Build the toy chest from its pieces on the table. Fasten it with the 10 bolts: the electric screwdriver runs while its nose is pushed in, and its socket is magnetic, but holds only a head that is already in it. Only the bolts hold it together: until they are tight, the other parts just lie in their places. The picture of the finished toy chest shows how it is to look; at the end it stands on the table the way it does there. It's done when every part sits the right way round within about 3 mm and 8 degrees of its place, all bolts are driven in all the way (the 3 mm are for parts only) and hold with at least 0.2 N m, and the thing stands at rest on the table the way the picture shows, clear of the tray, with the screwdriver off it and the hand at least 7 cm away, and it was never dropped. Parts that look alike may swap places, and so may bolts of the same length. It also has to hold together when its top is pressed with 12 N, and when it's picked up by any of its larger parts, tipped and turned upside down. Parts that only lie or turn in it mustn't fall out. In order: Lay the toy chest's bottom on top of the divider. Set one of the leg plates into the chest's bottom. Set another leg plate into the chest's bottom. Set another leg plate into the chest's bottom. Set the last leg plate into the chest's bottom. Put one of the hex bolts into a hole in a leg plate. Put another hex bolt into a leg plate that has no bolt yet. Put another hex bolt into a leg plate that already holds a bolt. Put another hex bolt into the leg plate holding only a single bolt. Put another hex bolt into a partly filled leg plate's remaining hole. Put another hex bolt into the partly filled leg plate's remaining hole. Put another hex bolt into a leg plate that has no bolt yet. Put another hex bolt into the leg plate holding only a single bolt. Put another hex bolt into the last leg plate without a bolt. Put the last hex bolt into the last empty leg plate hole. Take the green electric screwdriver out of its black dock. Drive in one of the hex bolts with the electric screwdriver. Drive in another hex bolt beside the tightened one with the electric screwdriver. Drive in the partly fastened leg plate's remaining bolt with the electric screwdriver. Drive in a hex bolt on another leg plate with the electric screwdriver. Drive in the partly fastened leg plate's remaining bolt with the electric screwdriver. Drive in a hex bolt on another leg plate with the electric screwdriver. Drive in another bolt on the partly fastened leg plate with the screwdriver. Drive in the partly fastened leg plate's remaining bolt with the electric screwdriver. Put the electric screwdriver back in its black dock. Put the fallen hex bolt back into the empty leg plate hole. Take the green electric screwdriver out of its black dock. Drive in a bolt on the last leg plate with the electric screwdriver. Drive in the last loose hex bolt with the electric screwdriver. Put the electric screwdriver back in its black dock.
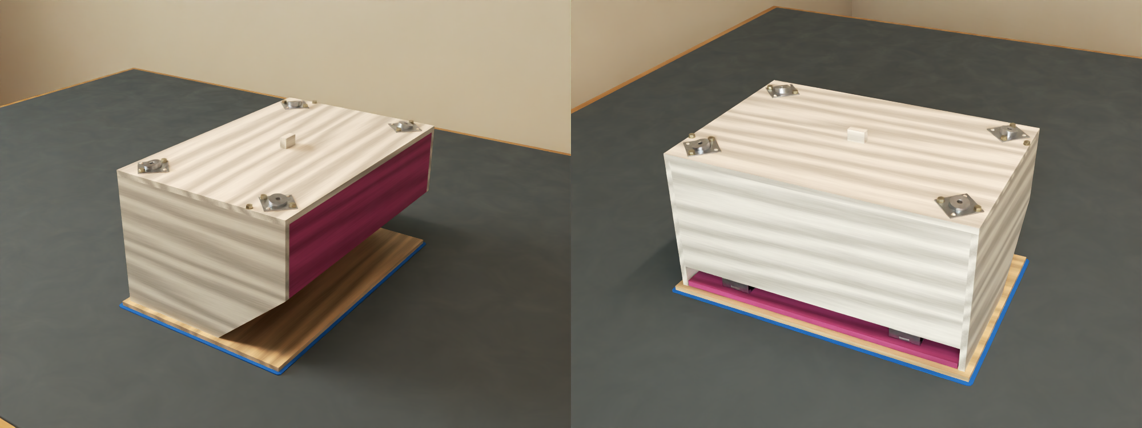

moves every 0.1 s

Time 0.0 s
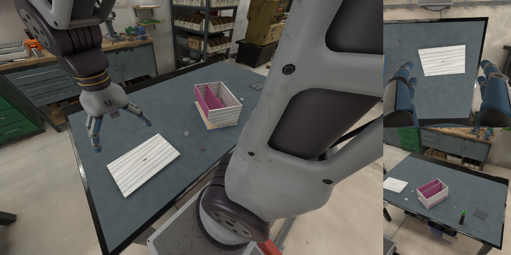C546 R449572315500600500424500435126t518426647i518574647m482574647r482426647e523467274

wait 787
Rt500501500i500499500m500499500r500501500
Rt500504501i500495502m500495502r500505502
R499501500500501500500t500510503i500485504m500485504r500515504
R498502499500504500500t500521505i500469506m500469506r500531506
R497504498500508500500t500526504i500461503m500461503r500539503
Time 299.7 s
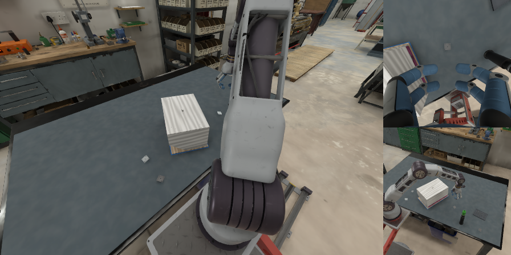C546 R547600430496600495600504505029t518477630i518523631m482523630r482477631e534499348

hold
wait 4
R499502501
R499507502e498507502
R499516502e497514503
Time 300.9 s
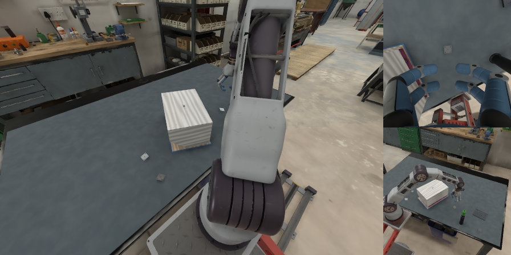C546 R553605429497600495600504505029t518477630i518523631m482523630r482477631e539500349

R501529499e496529500
R501524499e496526498
R500516499e497521497
R501507499
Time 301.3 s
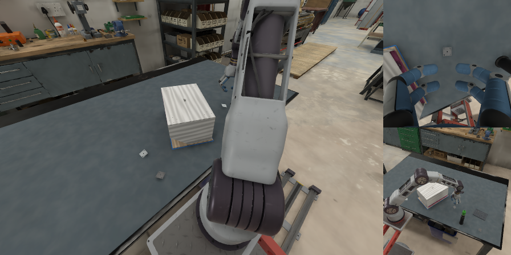C546 R559605427497600495600504505029t518477630i518523631m482523630r482477631e544500347

hold
hold
R499501500
hold
hold
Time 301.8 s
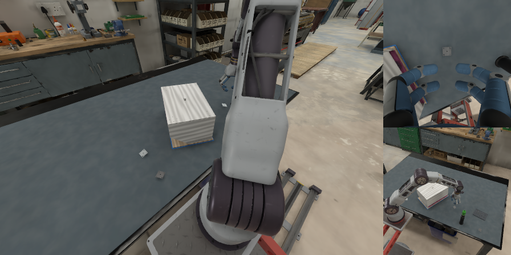C546 R558602426497600495600504505029t518477630i518523631m482523630r482477631e543498346

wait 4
R500501500
R500506500e499507500
R499513501e498515500
R499522501e498522501
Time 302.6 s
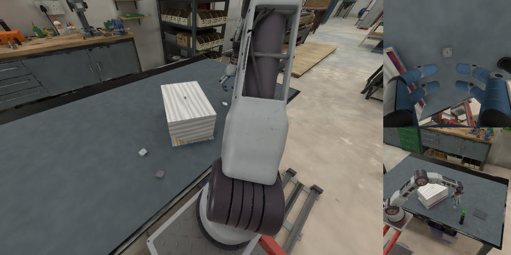C546 R554603424496600495600504505029t518477630i518523631m482523630r482477631e538498345

R500526500e498526501
R501531499e499530501
R501532499e499532500
R501531500e499533499
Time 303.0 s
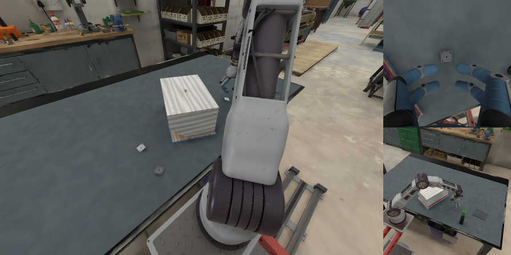C545 R556604426497600495600504506029t518477630i518523631m482523630r482477631e541497348

R500526500e498530498
R500518500e498525496
R500509499e499516496
hold
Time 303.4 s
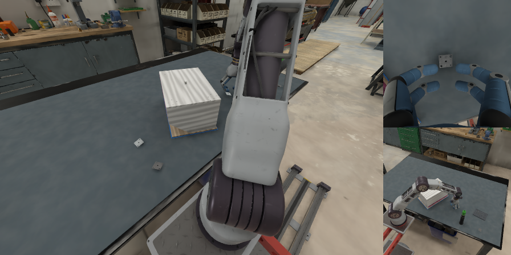C545 R557601425497600495600504505029t518477630i518523631m482523630r482477631e541496347

hold
hold
hold
hold
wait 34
